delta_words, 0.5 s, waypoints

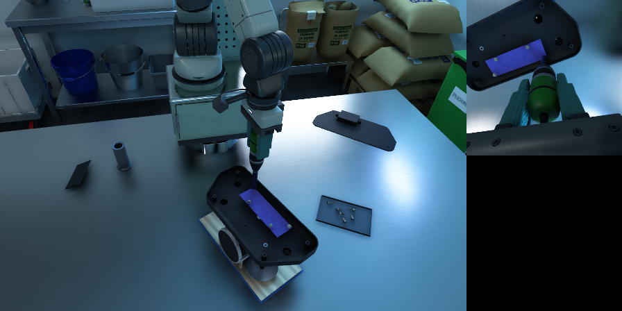R 64 488 535, 0 100 0, -42 0 91, 36. Camera 1517, 1 69 72, 100 -2 0

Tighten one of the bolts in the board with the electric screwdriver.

R left 1 up 6 away 1 tipaway 0 close 10
